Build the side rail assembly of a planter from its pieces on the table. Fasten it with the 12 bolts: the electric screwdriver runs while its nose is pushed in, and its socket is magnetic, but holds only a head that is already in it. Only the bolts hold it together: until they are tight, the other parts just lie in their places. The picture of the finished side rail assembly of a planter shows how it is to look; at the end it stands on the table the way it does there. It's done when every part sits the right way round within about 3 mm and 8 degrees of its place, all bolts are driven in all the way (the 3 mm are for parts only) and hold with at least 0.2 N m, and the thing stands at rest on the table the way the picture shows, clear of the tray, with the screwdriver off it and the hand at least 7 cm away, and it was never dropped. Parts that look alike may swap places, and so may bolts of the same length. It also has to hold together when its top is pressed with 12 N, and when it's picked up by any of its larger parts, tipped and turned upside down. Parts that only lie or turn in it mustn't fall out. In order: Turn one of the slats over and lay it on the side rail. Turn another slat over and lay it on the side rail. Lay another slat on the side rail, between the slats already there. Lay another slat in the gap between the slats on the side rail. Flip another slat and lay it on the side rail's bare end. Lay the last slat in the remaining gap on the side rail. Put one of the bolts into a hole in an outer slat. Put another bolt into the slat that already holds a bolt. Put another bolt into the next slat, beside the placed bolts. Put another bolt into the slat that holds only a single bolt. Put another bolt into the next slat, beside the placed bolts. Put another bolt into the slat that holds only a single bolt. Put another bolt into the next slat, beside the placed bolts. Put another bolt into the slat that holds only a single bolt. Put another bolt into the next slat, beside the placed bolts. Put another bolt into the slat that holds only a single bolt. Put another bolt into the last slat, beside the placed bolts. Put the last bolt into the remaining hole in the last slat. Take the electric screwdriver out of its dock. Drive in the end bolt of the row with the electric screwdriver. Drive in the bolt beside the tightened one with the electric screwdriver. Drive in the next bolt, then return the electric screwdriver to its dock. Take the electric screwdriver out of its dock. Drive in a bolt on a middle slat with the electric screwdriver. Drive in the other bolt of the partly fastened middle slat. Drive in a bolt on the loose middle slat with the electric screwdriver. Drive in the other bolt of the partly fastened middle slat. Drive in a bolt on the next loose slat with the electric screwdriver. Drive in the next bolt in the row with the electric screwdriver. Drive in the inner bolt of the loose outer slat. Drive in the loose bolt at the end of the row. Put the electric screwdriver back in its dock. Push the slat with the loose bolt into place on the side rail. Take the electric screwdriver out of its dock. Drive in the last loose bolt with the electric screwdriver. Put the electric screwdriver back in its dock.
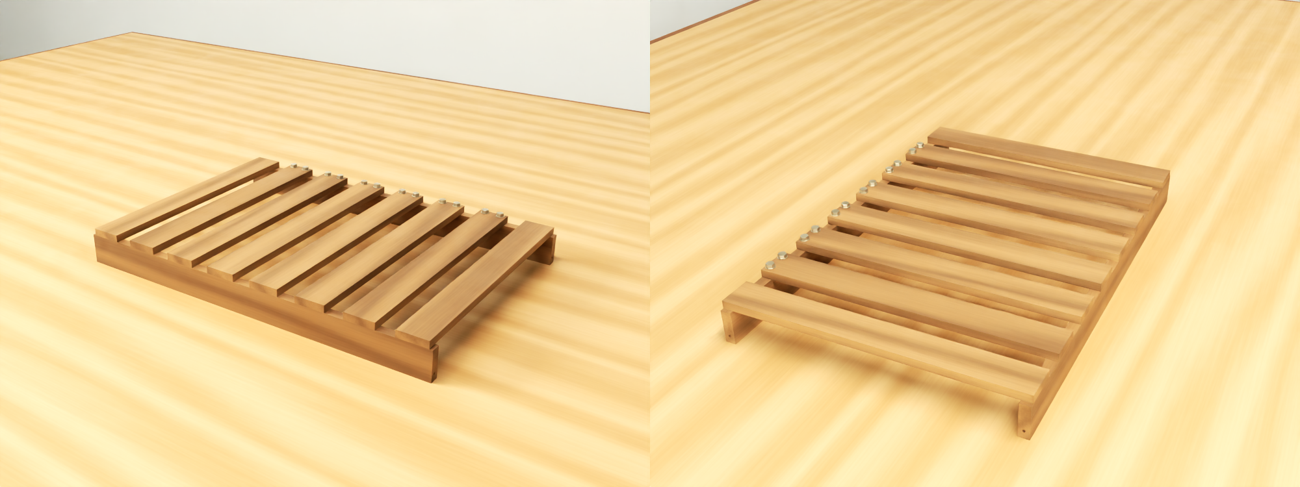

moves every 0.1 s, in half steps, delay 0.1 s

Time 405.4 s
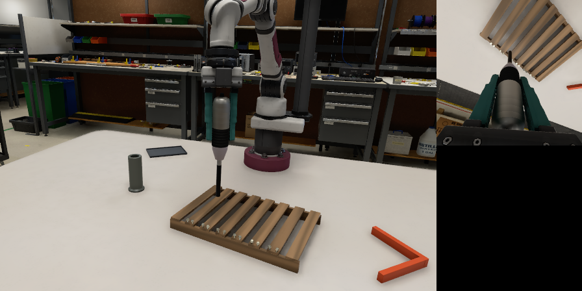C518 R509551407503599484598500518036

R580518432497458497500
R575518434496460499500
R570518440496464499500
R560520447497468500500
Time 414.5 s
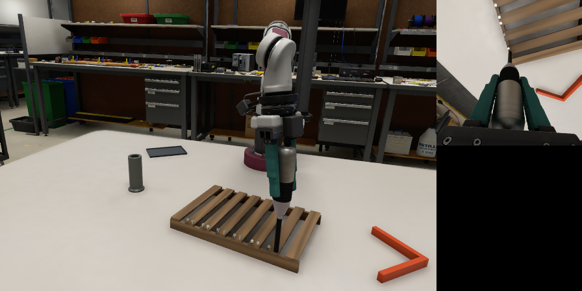C518 R535567386512598485577500563036

hold
hold
hold
hold
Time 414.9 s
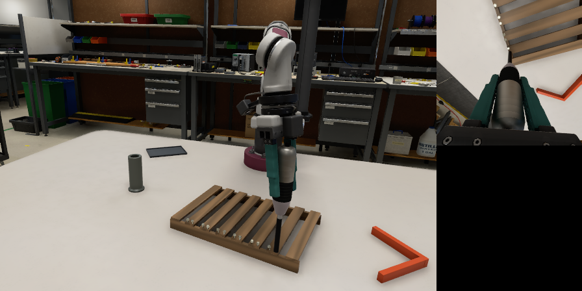C518 R535567386512598485578500563036

hold
hold
hold
hold
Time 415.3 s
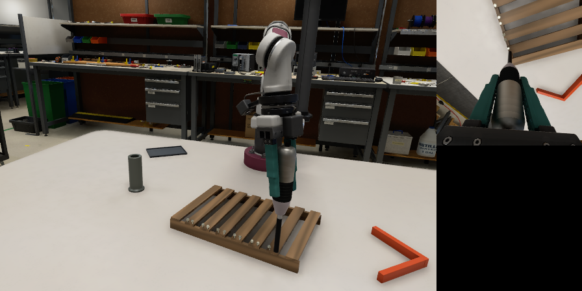C518 R535567386512598485578500563036

hold
hold
hold
hold
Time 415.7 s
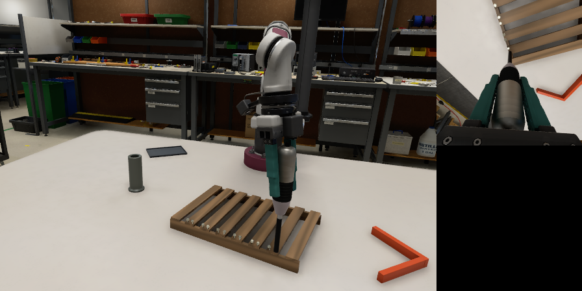C518 R535567386512598485578500563036

hold
hold
hold
hold
